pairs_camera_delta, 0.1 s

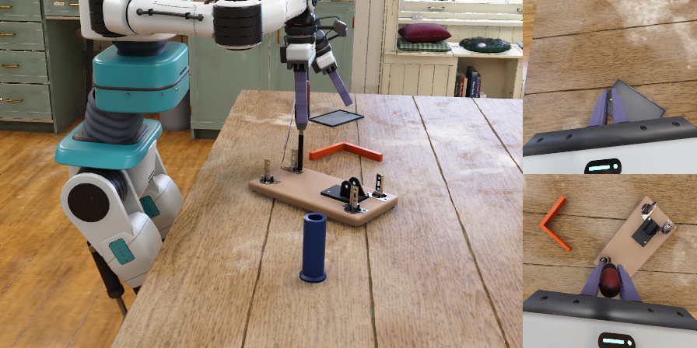R 95 -133 1591, 5 93 35, -18 35 -92, 33. L 264 -225 2152, 49 82 29, -4 36 -93, 11. Base. Camera 619, 1 -93 -36

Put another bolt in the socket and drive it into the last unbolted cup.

R: position x=+0 y=-1 z=+0 rotation rx=-0.2 ry=+0.1 rz=-0.2 grip=-33 | L: position x=+0 y=+0 z=+0 | base forward=+0 left=+0 turn_left=+0.0
